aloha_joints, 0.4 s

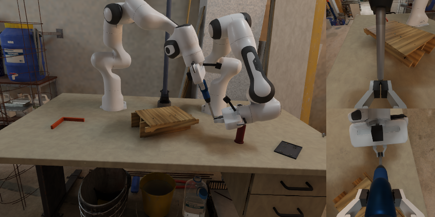R joints 25 19 25 108 9 34 -34, 506 164 294, 7 40 -91, 97 -25 -3, 37. L joints 23 31 -32 127 76 94 21, 521 245 130, -16 -94 -31, -99 17 0, 2. Camera 1473 -35 515, -94 2 -33, 0 100 5
[0.397, 0.545, -0.557, 2.209, 1.324, 1.637, 0.373, 0.02, 0.432, 0.332, 0.437, 1.884, 0.150, 0.602, -0.596, 0.46]

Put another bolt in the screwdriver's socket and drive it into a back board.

[0.444, 0.510, -0.587, 2.231, 1.310, 1.573, 0.391, 0.00, 0.440, 0.339, 0.433, 1.878, 0.141, 0.601, -0.585, 0.34]
